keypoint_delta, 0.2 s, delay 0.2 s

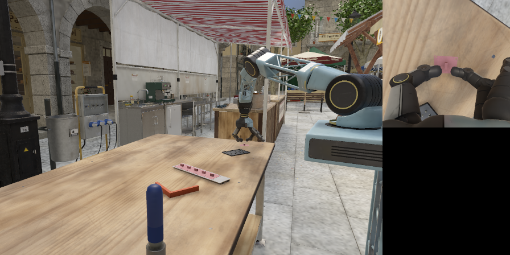R 370 385 1745, 7 98 19, 100 -8 0, 18, tips 0 -22 158, 30 125 157, 0 20 160, -30 122 160. Base. Camera 1177, 0 16 99, 100 0 0

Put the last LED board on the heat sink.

R500519501497499503506498500t500500500i500500500m500500500r500504497 B500500500
